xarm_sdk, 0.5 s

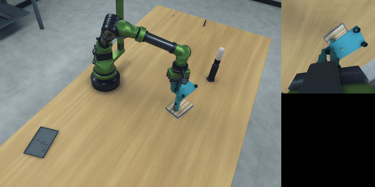R 416 9 922, 0 0 -100, 71 71 0, 16. Camera 613 -773 1724, -30 61 -74, 87 48 4
arm.set_servo_cartesian([415.7, 9.2, 921.7, -179.8, -0.2, 134.9])
arm.set_gripper_position(143)

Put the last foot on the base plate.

arm.set_servo_cartesian([413.6, 10.9, 915.5, -179.5, 0.6, 135.0])
arm.set_gripper_position(122)
